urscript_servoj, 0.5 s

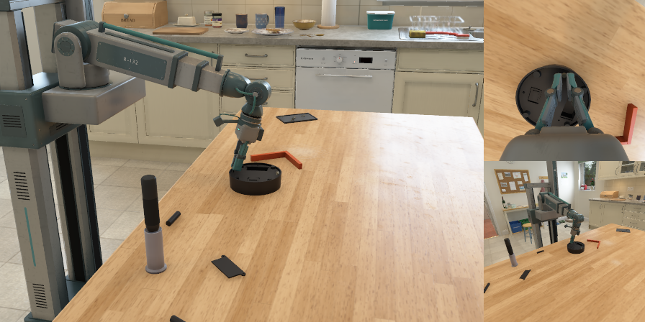R joints -1 76 49 49 -6 -92 153, 531 -16 63, -27 -12 -96, -47 88 2, 8. Torso joints 685. Base. Camera 947 -1537 674, -24 90 -36, 97 25 -2
servoj([-0.0181, 1.3291, 0.049, 0.049, -0.1127, -1.6019, 2.6776])
rq_move(233)
set_torso([0.685])
set_base([0.000, 0.000, 0.0000])

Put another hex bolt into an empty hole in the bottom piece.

servoj([-0.0181, 1.3187, 0.050, 0.050, -0.1123, -1.5915, 2.6781])
rq_move(255)
